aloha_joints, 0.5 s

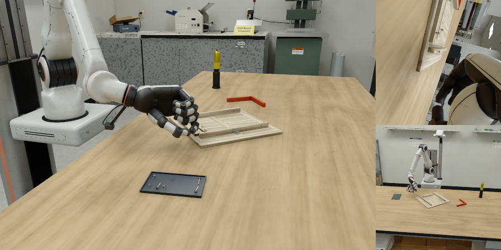R joints 35 15 133 93 63 121, 623 -171 836, 84 -32 -44, 35 94 -1, 0, tips 24 52 155, 26 81 157, 9 62 105, -14 57 93, -30 56 85. Torso joints 380. Base. Camera 856 -978 1167, -28 90 -34, 96 29 -1
[0.610, 0.257, 2.329, 1.626, 1.097, 2.117, 0.00, 0.024, 0.052, 0.155, 0.026, 0.081, 0.157, 0.009, 0.062, 0.105, -0.014, 0.057, 0.093, -0.030, 0.056, 0.085, 0.380, 0.000, 0.000, 0.000]

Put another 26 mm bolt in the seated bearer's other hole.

[0.609, 0.256, 2.329, 1.627, 1.096, 2.117, 0.00, 0.024, 0.052, 0.155, 0.026, 0.081, 0.157, 0.009, 0.062, 0.105, -0.014, 0.057, 0.093, -0.030, 0.056, 0.084, 0.380, 0.000, -0.064, -0.002]
